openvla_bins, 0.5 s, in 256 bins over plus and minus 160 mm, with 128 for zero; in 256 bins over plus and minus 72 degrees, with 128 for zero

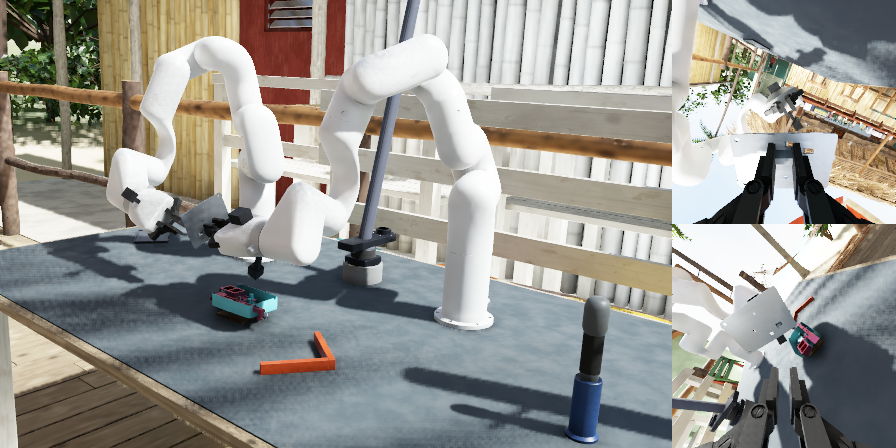R -370 2 1561, 69 32 -65, -54 83 -16, 11. L -254 10 1451, -73 -12 67, -63 50 -59, 17. Camera 518, 4 -97 -22

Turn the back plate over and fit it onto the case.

108 120 180 181 152 106 26 141 134 119 73 143 136 0
